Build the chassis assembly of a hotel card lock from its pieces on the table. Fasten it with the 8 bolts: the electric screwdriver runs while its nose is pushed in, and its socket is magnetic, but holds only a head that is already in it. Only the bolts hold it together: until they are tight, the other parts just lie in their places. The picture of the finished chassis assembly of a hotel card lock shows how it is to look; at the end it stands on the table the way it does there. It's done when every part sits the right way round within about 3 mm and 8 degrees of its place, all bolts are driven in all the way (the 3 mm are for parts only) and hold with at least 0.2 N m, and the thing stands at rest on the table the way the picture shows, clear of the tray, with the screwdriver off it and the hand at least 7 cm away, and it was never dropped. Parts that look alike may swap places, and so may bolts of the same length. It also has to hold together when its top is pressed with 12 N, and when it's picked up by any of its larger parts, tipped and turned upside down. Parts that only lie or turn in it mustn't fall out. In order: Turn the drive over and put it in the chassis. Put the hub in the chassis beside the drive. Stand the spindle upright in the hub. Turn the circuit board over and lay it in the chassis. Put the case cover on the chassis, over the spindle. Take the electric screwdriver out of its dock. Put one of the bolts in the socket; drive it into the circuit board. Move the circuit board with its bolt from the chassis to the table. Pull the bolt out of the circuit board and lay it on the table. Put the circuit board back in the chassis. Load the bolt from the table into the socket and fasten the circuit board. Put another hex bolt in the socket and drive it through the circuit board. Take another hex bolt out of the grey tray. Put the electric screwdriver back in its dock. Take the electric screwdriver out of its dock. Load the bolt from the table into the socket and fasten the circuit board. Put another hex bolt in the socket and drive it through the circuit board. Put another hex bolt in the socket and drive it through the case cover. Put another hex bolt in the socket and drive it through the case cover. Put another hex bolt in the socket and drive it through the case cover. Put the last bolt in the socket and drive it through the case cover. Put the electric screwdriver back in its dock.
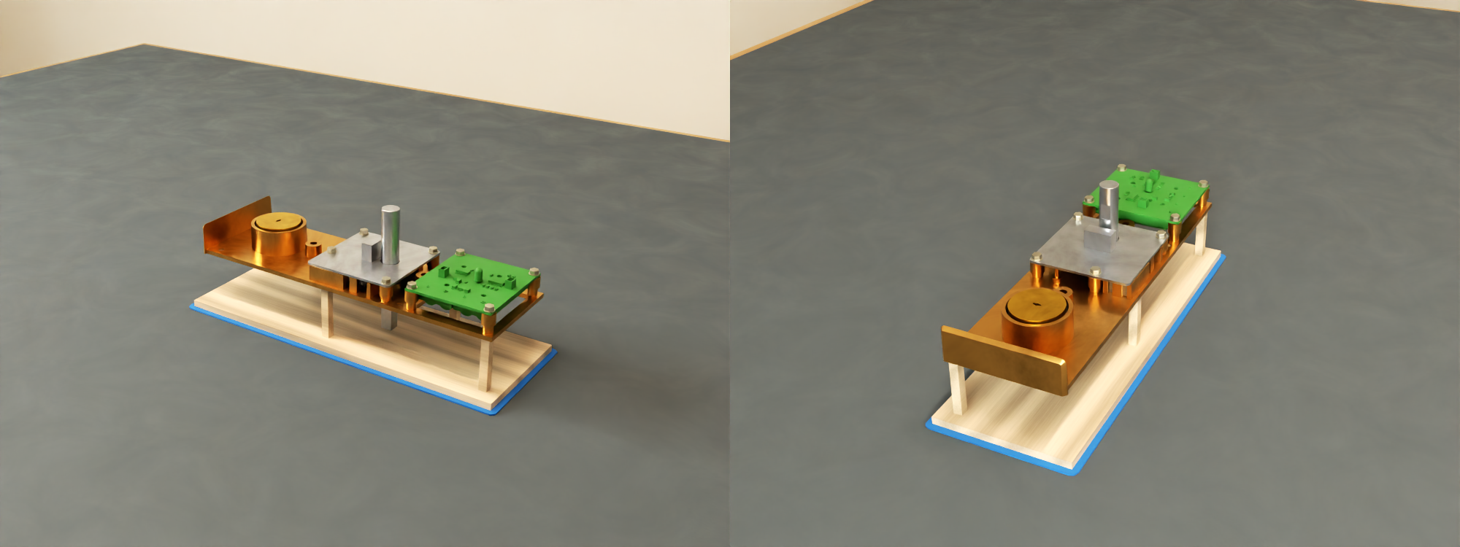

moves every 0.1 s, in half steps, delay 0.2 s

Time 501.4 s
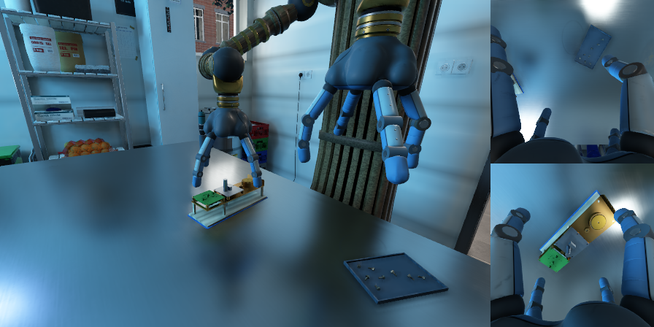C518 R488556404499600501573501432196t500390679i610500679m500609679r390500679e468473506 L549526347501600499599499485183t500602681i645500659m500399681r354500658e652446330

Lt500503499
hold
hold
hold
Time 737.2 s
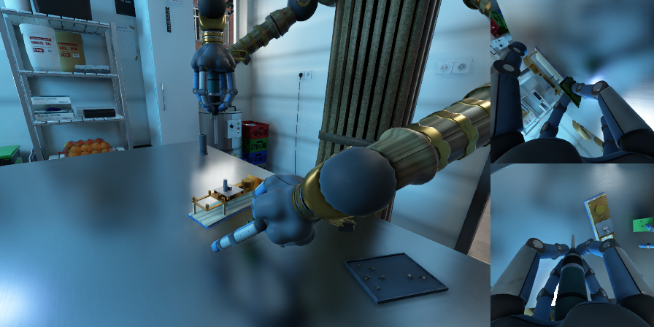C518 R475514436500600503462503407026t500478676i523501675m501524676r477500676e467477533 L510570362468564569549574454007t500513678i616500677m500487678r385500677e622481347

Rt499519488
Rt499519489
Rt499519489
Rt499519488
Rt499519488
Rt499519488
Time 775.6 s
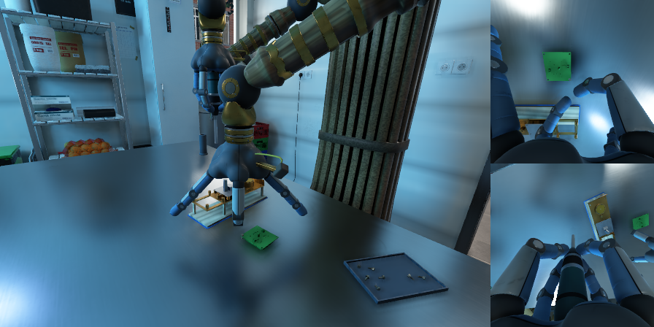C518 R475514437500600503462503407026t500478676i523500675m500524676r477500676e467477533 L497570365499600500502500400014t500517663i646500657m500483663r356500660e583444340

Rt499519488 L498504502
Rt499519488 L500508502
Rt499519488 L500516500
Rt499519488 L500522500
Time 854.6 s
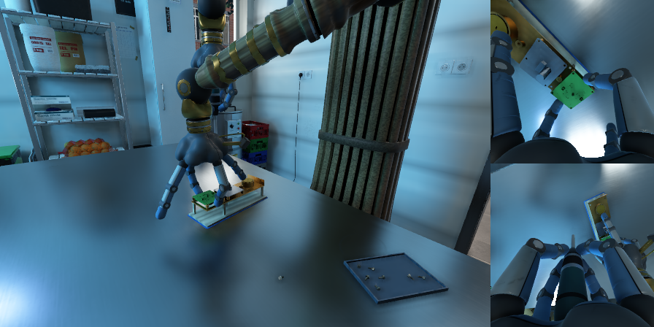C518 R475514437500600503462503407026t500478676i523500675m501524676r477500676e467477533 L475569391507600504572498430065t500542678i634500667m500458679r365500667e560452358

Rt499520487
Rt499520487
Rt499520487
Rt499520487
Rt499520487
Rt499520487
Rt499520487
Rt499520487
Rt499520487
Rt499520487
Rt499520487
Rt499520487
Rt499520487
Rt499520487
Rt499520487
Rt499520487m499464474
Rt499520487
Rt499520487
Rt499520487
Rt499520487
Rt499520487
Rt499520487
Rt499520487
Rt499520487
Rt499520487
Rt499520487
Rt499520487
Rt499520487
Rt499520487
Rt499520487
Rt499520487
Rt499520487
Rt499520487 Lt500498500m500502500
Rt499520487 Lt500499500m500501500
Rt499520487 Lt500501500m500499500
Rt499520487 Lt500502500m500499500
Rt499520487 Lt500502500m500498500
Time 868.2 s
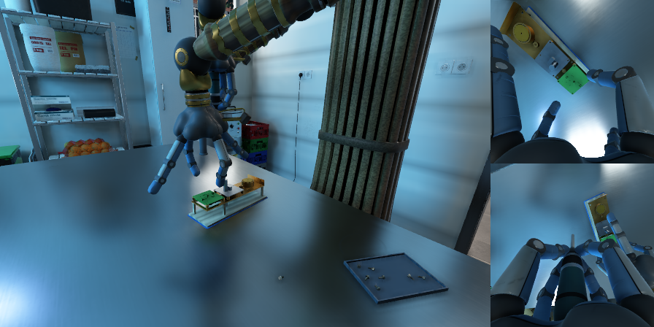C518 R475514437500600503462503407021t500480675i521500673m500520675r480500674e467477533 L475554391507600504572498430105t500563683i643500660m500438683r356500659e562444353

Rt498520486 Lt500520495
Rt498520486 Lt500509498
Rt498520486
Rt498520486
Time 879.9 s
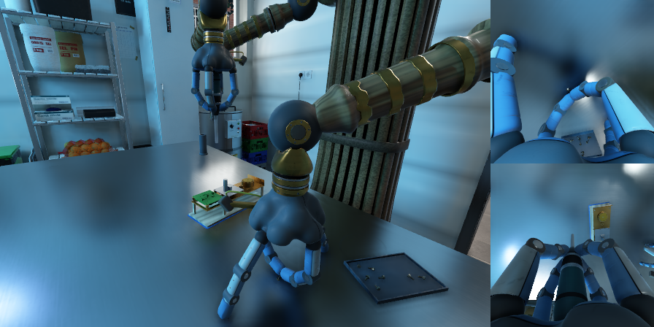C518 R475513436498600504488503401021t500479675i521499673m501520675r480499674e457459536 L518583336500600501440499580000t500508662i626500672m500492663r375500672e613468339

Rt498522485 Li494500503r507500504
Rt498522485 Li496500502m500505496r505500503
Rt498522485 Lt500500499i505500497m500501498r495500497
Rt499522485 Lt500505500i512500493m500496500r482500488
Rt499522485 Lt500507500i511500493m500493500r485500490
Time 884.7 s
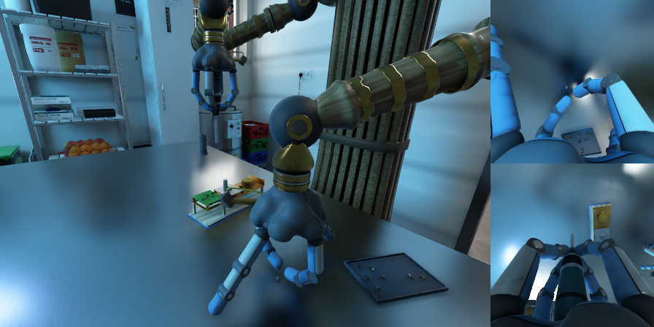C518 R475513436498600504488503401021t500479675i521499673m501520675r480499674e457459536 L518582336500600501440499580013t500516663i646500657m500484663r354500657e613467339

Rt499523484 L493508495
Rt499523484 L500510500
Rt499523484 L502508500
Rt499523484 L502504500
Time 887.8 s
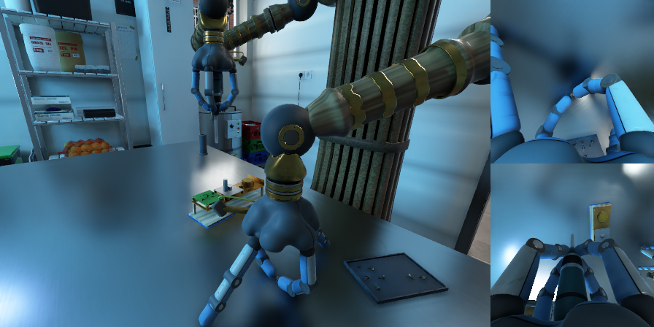C518 R475513436498600504488503401021t500480674i521499673m501520675r480499674e457459536 L516585334500600501440499580007t500513663i646500657m500487663r354500657e610468340

Rt499523484 Lt500495500m500505499
Rt499523484 Lt500495500m500505500
Rt499523484 Lt500500499i499500501m500503498r502500502
Rt499523484 Lt500500498i496500503r506500505
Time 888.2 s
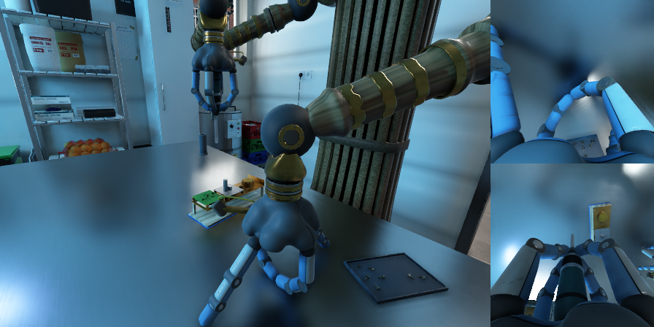C518 R475513436498600504488503401021t500480674i521499673m501520675r480499674e457459536 L516585334500600501440499580000t500509664i646500657m500490664r354500657e610468340

Rt499523484 Li495500504r507500506
Rt499523484 Li496500504r507500505
Rt499523484 Li493500505r506500504
Rt499523484 Lm500501499r504500503
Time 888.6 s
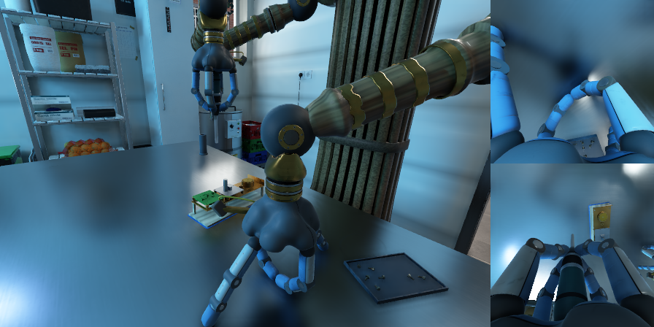C518 R475514436498600504488503401021t500480674i521499673m501520675r480499674e457459536 L516585334500600501440499580000t500510663i642500661m500491663r361500663e610468340

Rt499523484 Lr502500502
Rt499523484 Li497500502r502500502
Rt499523484 Lt500498499m500502498
Rt499523484
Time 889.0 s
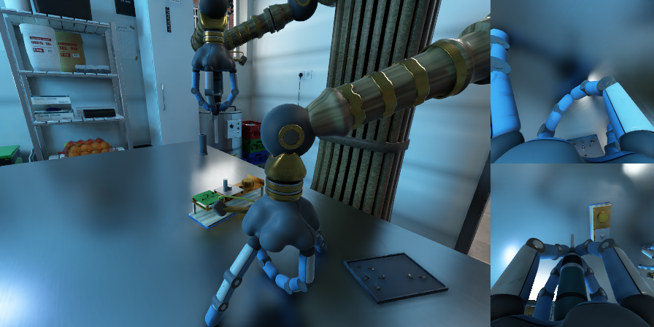C518 R475513436498600504488503401021t500480674i521499673m501520675r480499674e457459536 L516585334500600501440499580000t500510663i636500665m500490663r364500666e610468340

Rt499523484
Rt499523484
Rt499523484
Rt499523484
Rt499523484
R502496502498502498500t499523484e498496500 L502496502
R506498497497504496500t499523484e496490503 L502488502
R509500492495508495500t499523484e496488503 L502478502
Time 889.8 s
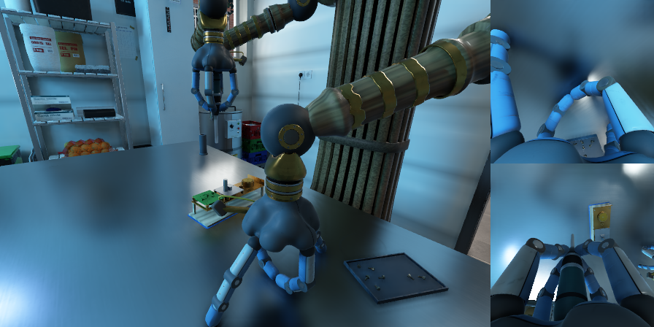C518 R475514436499600503487503401021t500480674i521499673m501520675r480499674e457458536 L516585334500600501440499580000t500509663i636500665m500490663r364500666e610468340

R514502487490514490500t499523484e498494509 L500464502
R515506485487518486500t499523484 L503450504503502504500
R519506480485522485500t499523484 L505436505507508507500e525474481
R522508475482524483500t499523484 L509430504510514508500
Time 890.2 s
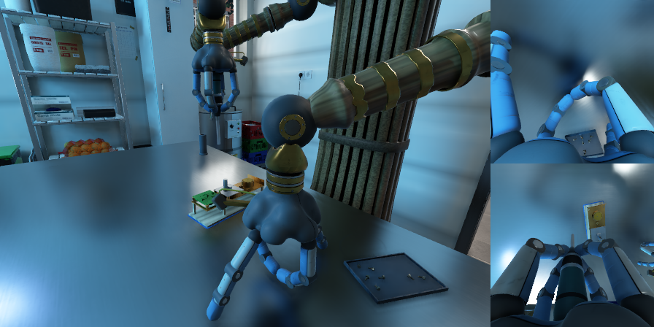C518 R477515433505600498479499402021t500480674i521499673m501520675r480499674e457458538 L516579334499600501440499580000t500509663i634500666m500490663r365500667e613465338

R522510475482524481500t499523484 L512428508514518511500
R522510475482524479500t499523484 L514430508518522517500e550482486
R522508475484524479500t499523484 L514436508520526519500
R522508475484524479500t499523484e543566510 L516448509520526519500
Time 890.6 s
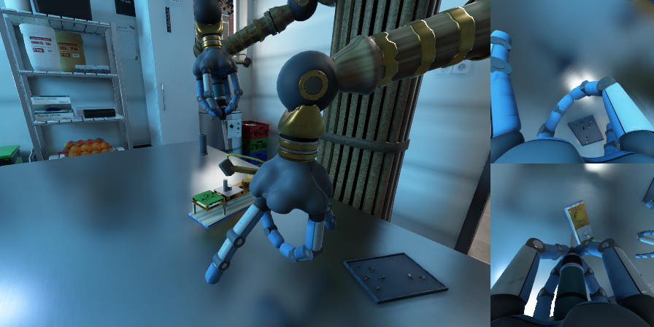C518 R482517427517597484461491408021t500480674i521499673m501520675r480499674e463470542 L517564335492599510450487586000t500509663i634500666m500490663r366500667e624459333

R522510475485524476500t499523484 L516462509518526521500
R522510475485522476500t499523484 L516474509519526523500
R522510475487522476500t499523484 L516486509517524523500
R520510478487522474500t499523484 L514494509517524523500
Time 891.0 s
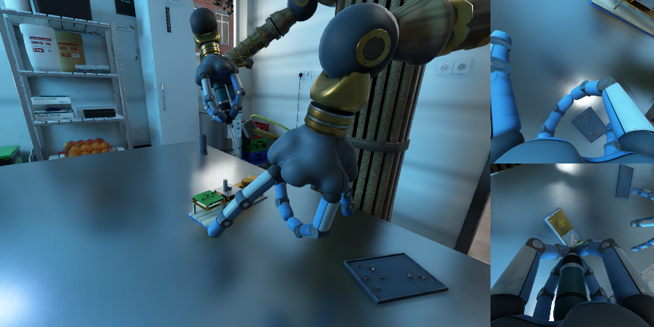C518 R487520421529590469444490418021t500480674i521499673m501520675r480499674e472483545 L520553337480595525472470591000t500509663i634500666m500490663r366500667e636460334

R522512477487520474500t499523484 L516498509515524526500e528532519
R522512475489520474500t499523484 L516498511513522526500
R522512475491520473500t499523484 L516498511514522528500
R524510475490520471500t499523484 L514500511514522528500
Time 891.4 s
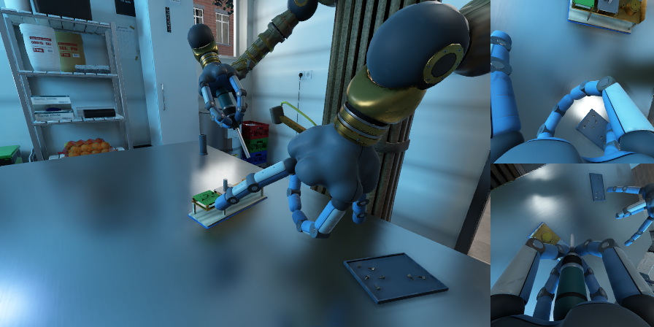C518 R492522414540580455430495429021t500480674i520499673m501520675r480499674e483494546 L523552339470586541496456590000t500509663i634500666m500490663r366500667e645467338

R522510475490518471500t499523484 L514500509512520528500m500502499
R522512475490516471500t499523484 L514496509510518529500
R522512475492516469500t499523484e545532489 L514494511510518531500
R522510475492516469500t499523484 L514490511510518531500
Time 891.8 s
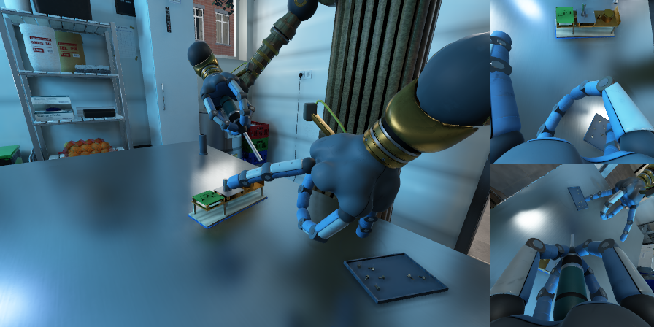C518 R497525408549567444420508440021t500480674i520499673m501520675r480499674e494504545 L526552342460574554520450584000t500509663i634500666m500490663r366500667e650476345

R520512476492514469500t499523484 L514488511510518531500
R522512477494514469500t499523484 L514486511508516531500
R522512475494512469500t499523484 L515486513508516533500
R522512475493510467500t499523484 L514482511508514533500e496524521
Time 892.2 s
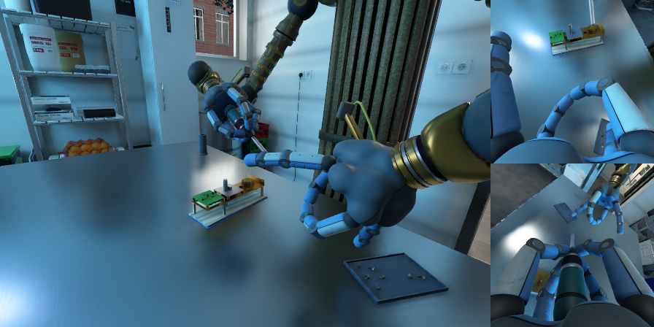C518 R502528401557550434418524448021t500480674i520499673m500520675r480499674e505511542 L529549344452559565543452576000t500509663i634500666m500490663r366500667e652484351

R522512475495510466500t499523484 L514482511507512533500
R524512475495510466500t499523484 L514480511507512533500
R524512475493508467500t499523484 L513480514507512535500
R523512473495506466500t499523484 L512478512507510535500
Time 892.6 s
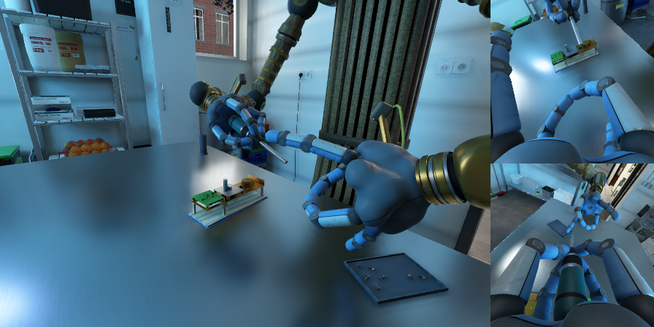C518 R507530395562532428423543453021t500480674i520499673m500520675r480499674e515516537 L532545346445542573562462569000t500509663i634500666m500490663r366500667e653490357

R522512475495506466500t499523484 L512478512507508535500
R522512477496504468500t499523484 L513478514507506535500
R520510480496504470500t499523484 L513478514505506536500
R515508483497504476500t499523484 L514480511505504534500e484514513
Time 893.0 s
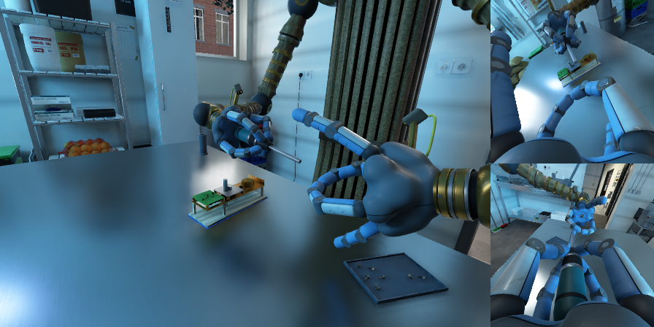C518 R512533388564512424435561454021t500480674i520499673m500520675r480499674e520518531 L535540348442522578575478562000t500509663i634500666m500490663r366500667e651496363

R512506489497502484500t499523484 L512482512506504529500
R507502495498502492500t499523483 L510486510505504526500
Rt499523483 L506490509503502518500
Rt499523484 L503490507502502510500
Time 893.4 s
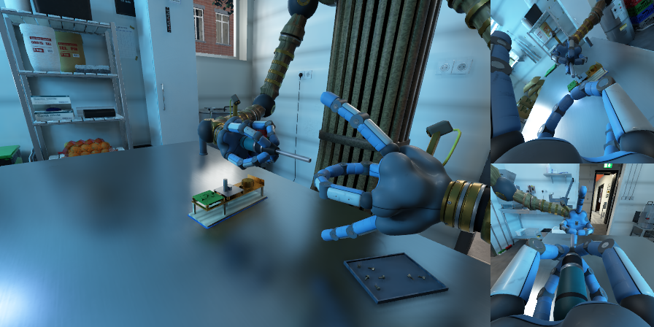C518 R515535384564500423445569454021t500480674i520499673m500520675r480499674e522519528 L538535350441505580580494560000t500509663i634500666m500490663r366500667e649500366

Rt499523484
Rt499523484
R501496504t499523484
Rt499523484
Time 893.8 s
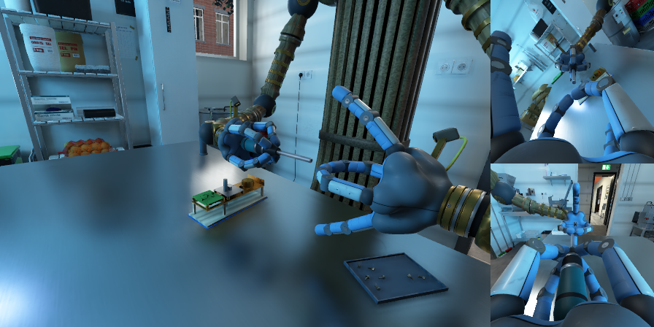C518 R515535384564499423445570454021t500480674i520500673m500520675r480499674e523519528 L538534351441500581581499559000t500509663i634500666m500490663r366500667e648500367

Rt499523484
Rt499523484
Rt499523484
Rt499523484
Rt499523484r529497479
Rt499523484
Rt499523484
Rt499523484r529497480
Rt499523484
Rt499523484
Rt499523484
Rt499523484
Rt499523484
Rt499523484
Rt499523484
Rt499523484
Rt499523484
Rt499523484
Rt499523484
Rt499523484
Rt499523484
Rt499523484
Rt499523484
Rt499523484
Rt499523484
Rt499523484
Rt499523484
Rt499523484
Rt499523484
Rt499523484
Rt499523484
Rt499523484
Rt499523484
Rt499523484
Rt499523484
Rt499523484
Rt499523484
Rt499523484
Rt499523484
Rt499523484
Rt499523484
Rt499523484
Rt499522484
Rt499522485
Rt499523485
Rt499523485
Rt499523484
Rt499523484
Rt499523484 Lm500503498
Rt499523484
Rt499523484
Rt499523484
Rt499523484
Rt499523484 L499498504i501500500m500504498
Rt499523484 L494498513t500495496i499500501m500508494r501500501
Rt499523484 L491498526t500491493i494500504m500514490r504500502
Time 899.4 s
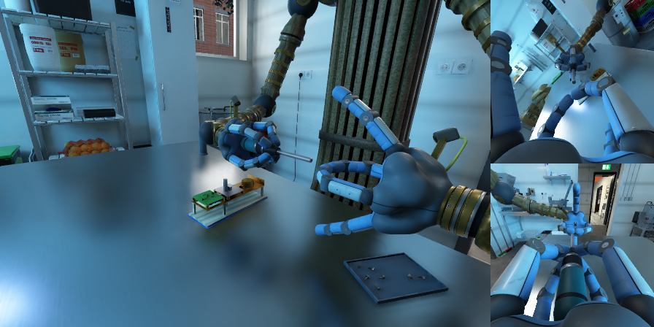C518 R515535384564499423445570454021t500480674i521500673m501520675r480499674e523519528 L538534351441500581581499559000t500509663i634500666m500490663r366500667e648500367

Rt499523484 L488498535t500489491i492500505m500516487r506500504
Rt499523484 L486496535i492500505r507500505e505512513
Rt499523484e488498500 L487496529i492500505r508500505
Rt499523484 L492498520i492500505
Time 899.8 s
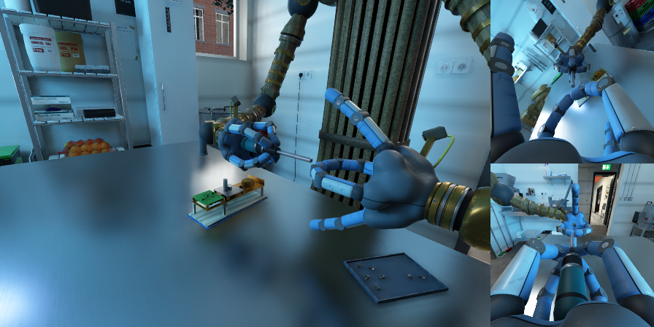C518 R515535384564499423445570454021t500480674i521500673m501520675r480499674e523519528 L536534356441500581581499559000t500509663i629500670m500491663r370500670e649503371

Rt499523484 L493498516i493500503r503500501
Rt499523484 L493498516i496500502r503500501
Rt499523484 L493498516i497500501r504500502
Rt499523484 L491498518i497500501r505500502
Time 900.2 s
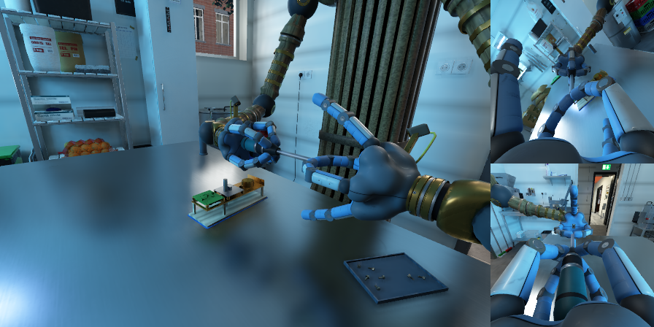C518 R515535384564499423445570454021t500480674i521500673m501520675r480499674e522519528 L534534360441500581581499559000t500509662i619500676m500491663r377500674e649504372

Rt499523484 L489498518r505500502
Rt499523484 L491498516
Rt499522484 L494500513500500502500r502500501
Rt499522484 L498500509
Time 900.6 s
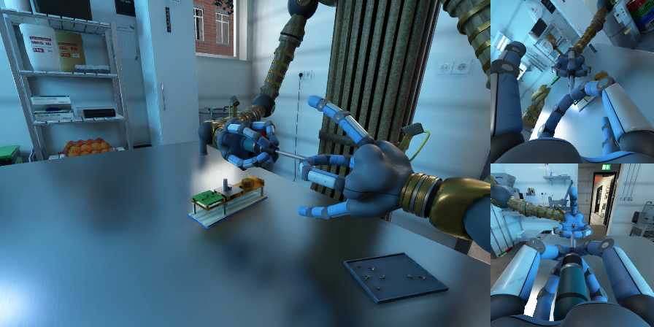C518 R514535385564500423445570454020t500480674i520499673m501520675r480499674e522519529 L533534361441500581581499559000t500509663i616500677m499490663r383500676e649505373

Rt499523484 L502498502t500492494m503513491
Rt499522485 L505494495m503512491
Rt499522485 L506494497
Rt499522484r529496480 L502496500t500492494
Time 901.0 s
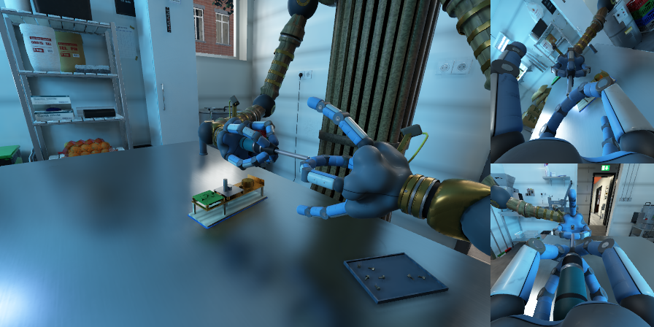C518 R514535384563499422445570454021t500480674i521499673m501520675r480500674e522519528 L533534361441500581581499559000t500506660i616500677m497495660r384500677e649505373

Rt499522484 Lm503512490
R503500504502498502500t499522484
Rt499522484
R503498504t499522484
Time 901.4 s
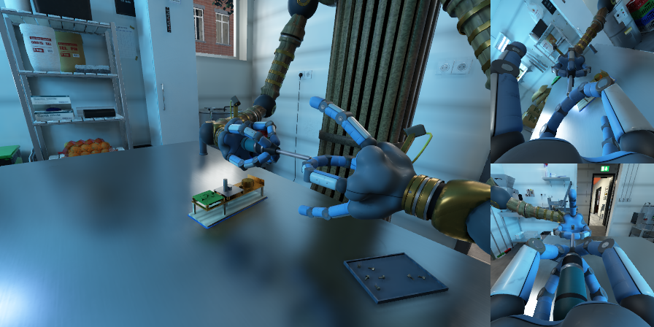C518 R515535384563499422445570454021t500480674i521499673m501520675r480499674e523519528 L533534361441500581581499559000t500506660i616500677m497495660r384500677e649505373

Rt499522484
Rt499522484
Rt499522484m500472481
Rt499522484
Rt499522485
Rt499522485
Rt499522484
Rt499522484
Rt499522484m499472481
Rt499522484i472499481
Rt499522484
Rt499522485r529496480
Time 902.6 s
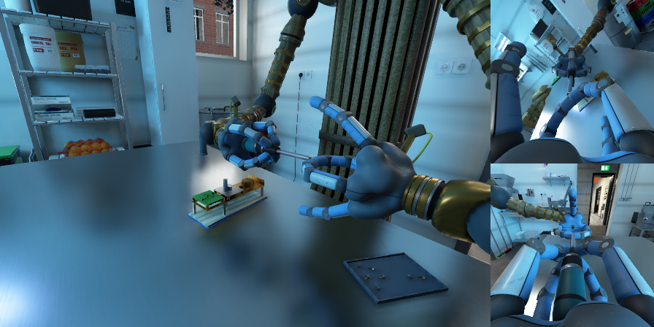C518 R515535384563499422445570454021t500480674i521499673m501520675r480499674e523519528 L533534360441500581581500559000t500506660i616500677m497495660r384500677e649505373

Rt499522485
Rt499522485
Rt499522485
Rt499522485
Rt499522485
Rt499522485
Rt499522485
Rt499522485
Rt499522485
Rt499522485
Rt499522485
Rt499522485
Rt499522485
Rt499522485
Rt499522485
Rt499522485
Rt499522485
Rt499522485
Rt499522485
Rt499522485
Rt499522485
Rt499522485
Rt499522485
Rt499522485
Rt499522485
Rt499522485
Rt499522485
Rt499522485
Rt499522485
Rt499522485
Rt499522485
Rt499522485
Rt499522485
Rt499522485
Rt499522486
Rt499522486
Rt499522485
Rt499522485
Rt499522485
Rt499522485
Rt499522485
Rt499522485
Rt499522485
Rt499522485
Rt499522485
Rt499522485
Rt499522485
Rt499522485
Rt499522485
Rt499522485
Rt499522485
Rt499522485
Rt499522485
Rt499522485
Rt499522485
Rt499522485
Rt499522485
Rt499522485
Rt499522485
Rt499522485
Rt499522485
Rt499522485
Rt499522485
Rt499522485
Rt499522485
Rt499522485
Rt499522485
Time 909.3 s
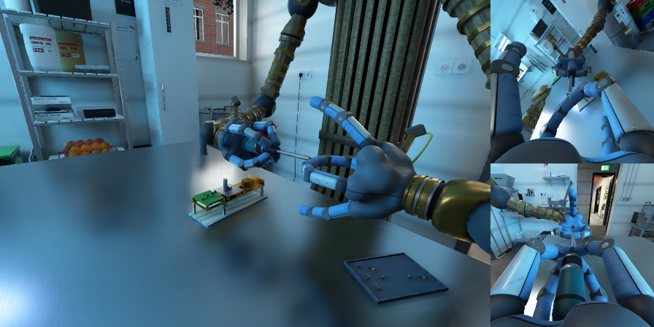C518 R515535384563499422445570454021t500480674i521500673m501520675r480499674e523519528 L533534360441500581581500559000t500506660i616500677m497495660r384500677e649505373

Rt499522485
Rt499522485i473498482
Rt499522485
Rt499522485
Rt499522485r529497480
Rt499522485
Rt499522485
Rt499522485
Rt499522485
Rt499522485
Rt499522485
Rt499522485
Rt499522485
Rt499522485
Rt499522485
Rt499522485
Rt499522485
Rt499522485
Rt499522485 Lt500495495i504500498m503509492r495500498
Rt499522485 Lt500502499i515500492m503500498r484500491
Rt499522485 Lt500509502i523500487m503491502r479500487
Rt499522485 Lt500510503i520500487m503488503r480500487
Rt499522485 Li515500488m503489504r483500488
Rt499522485 Li506500495m502492503
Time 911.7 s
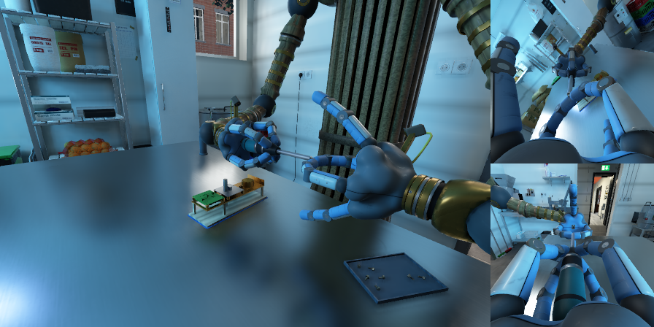C518 R515535384563499423445570454021t500480674i521499673m501520675r480499674e522519528 L533534360441500581581500559001t500512661i635500667m498491660r367500668e649505373

Rt499522485 Li508500493m501497502
Rt499522485 Li508500493
Rt499522485 L502498502i504500496m500501500
Rt499522485 L506498497
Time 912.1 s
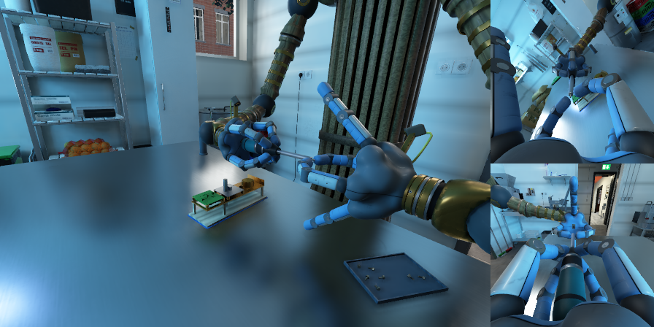C518 R515535384564500423445570454021t500480674i520500673m500520675r480499674e522519528 L533534360441500581581500559016t500517663i643500660m501482663r355500658e649505373

Rt499522485 L509498492e501490485
Rt499522485m500471480 L514498487
Rt499522485 L515498483
Rt499522485 L515496483
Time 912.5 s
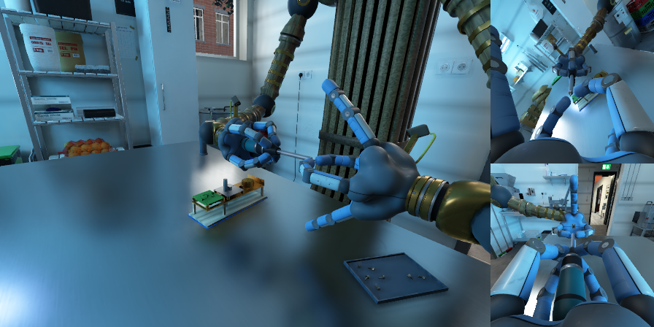C518 R515535384564500423445570454021t500480674i520500673m500520675r480499674e522519528 L535534359441500581581500559015t500517663i646500658m501483663r354500658e650503371

Rt499522485 L512498489
Rt499522485 L509498494
Rt499522485 L506498497
Rt499522485
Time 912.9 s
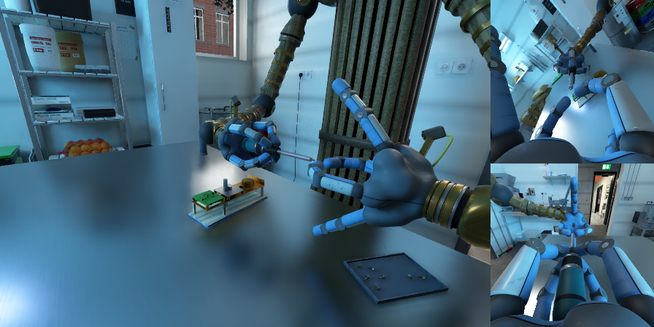C518 R515535384564500423445570454021t500480674i520500673m500520675r480499674e522519528 L538534355441499581581499559015t500517663i646500657m501483663r354500658e650502370

Rt499522485
Rt499522485
Rt499522485
Rt499522485
Rt499522485
Rt499522485
Rt499522485
Rt499522485
Rt499522485
Rt499522485
Rt499522485
Rt499522485
Rt499522485
Rt499522485
Rt499522485
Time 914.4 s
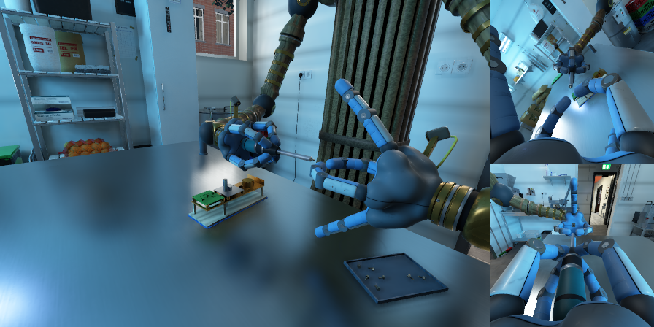C518 R515535384564500423445570454021t500480674i520500673m500520675r480499674e522519528 L538534354441500581581500559015t500517663i646500657m501483663r354500658e650502370

Rt499522485
Rt499522485
Rt499522485
Rt499522485
Rt499522485
Rt499522485
Rt499522485
Rt499522485
Rt499522485
Rt499522485
Rt499522485
Rt499522485
Rt499522485
Rt499522485
Rt499522485
Rt499522485
Rt499522485
Rt499522485
Rt499522485
Rt499522485
Rt499522485
Rt499522485
Rt499522485
Rt499522485
Rt499522485
Rt499522485
Rt499522485
Rt499522485
Rt499522485
Rt499522485
Rt499521485
Rt499521485
Rt499522485r529498479
Rt499521485
Rt499521485
Rt499521485
Rt499521485
Rt499521485
Rt499521485
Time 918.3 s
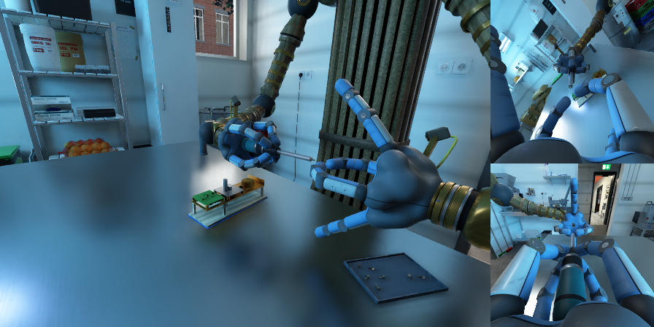C518 R515535384564500423445570454021t500480674i520500673m500520675r480499674e522519528 L538534354441500581581500559015t500517663i646500657m500483663r354500658e650502370

Rt499521486
Rt499521486
Rt499521485
Rt499521485
Rt499521486
Rt499521486
Rt499521486
Rt499521486
Rt499521486
Rt499521486
Rt499521486
Rt499521486
Rt499521486
Rt499521486
Rt499521486
Rt499521486
Rt499521486
Rt499521486
Rt499521486
Rt499521486
Rt499521486
Rt499521486
Rt499521486
Rt499521486
Rt499521486
Rt499521486
Rt499521486
Rt499521486
Rt499521486
Rt499521486
Rt499521486
Rt499521486
Rt499521486
Rt499521486
Rt499521486m501471480
Rt499521486
Rt499521486
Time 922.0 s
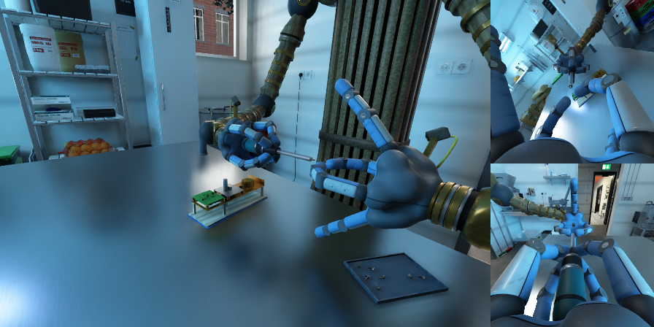C518 R515535384564500423445570454021t500480674i521499673m501520675r480499674e522519528 L538534354441500581581500559015t500517663i646500657m501483663r354500658e650502370

Rt499521486
Rt499521486
Rt499521486
Rt499521486
Rt499521486
Rt499521486
Rt499521486 L501498504498500498500t500497500m499503500
R497498507t499521486 L504500501495500497500t500498499i499500501m499504498
R494496509500500502500t499521486 L510502498491500496500t500494496i495500505m500510493r503500502
R488496512501498506500t499521486m500471480 L517508495484500491500t500490492i492500506m500515488r507500506
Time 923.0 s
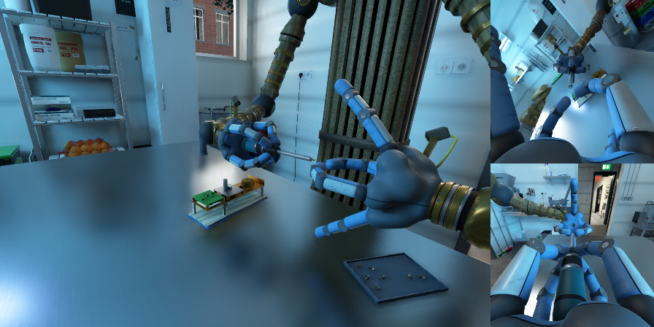C518 R515535384564500423445570454021t500480674i521499673m501520675r480499674e522519528 L538534354441501581581499559012t500516663i646500657m500484663r354500658e650502369

R484494513503496514500t499521486 L525512491479500486500t500491494i492500506m500512491r508500506
R478492512506494521500t499521486 L530516488474500483500t500496498i492500506m500506497r508500506e535476483
R473490509507492527500t499521486 L534518487470502481500t500505505i508500494m500493507r494500495
R469488508507492533500t499521486 L536518485468502480500
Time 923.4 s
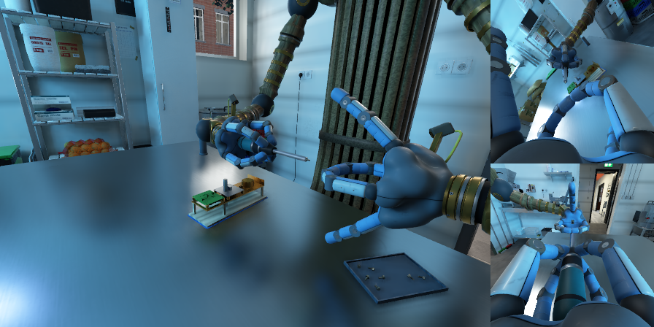C518 R512535386565505424441566454021t500480674i521499673m501520675r480499674e517517530 L542537352442516580581501559000t500509658i637500664m500494656r362500664e657499368

R471490506509492535500t499521486 L536518487468502480500m500493505
R470488504509492535500t499521486e431464501 L538518486468502480500e539470482
R468486504509490535500t499521486 L538520484468502480500r499500499
R467486507509490537500t499521486 L536518485468502480500
